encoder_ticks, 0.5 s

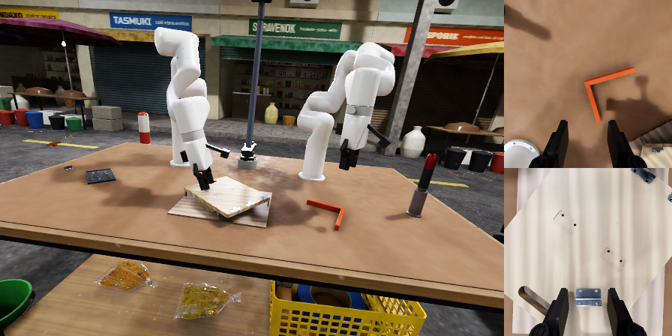R joints 31 6 -1 141 31 29 -87, 427 -90 77, 0 28 -96, 100 0 0, 46. L joints 45 -34 -49 144 -28 63 67, 401 382 190, 0 0 -100, 79 -61 0, 46. Camera 1171 141 391, -94 -9 -32, -12 99 7
2399,2112,2035,3649,2398,2377,1056,46,2564,1662,1491,3683,1724,2770,2816,46

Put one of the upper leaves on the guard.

2471,2151,2005,3581,2064,2456,1385,46,2564,1662,1491,3683,1724,2770,2816,46
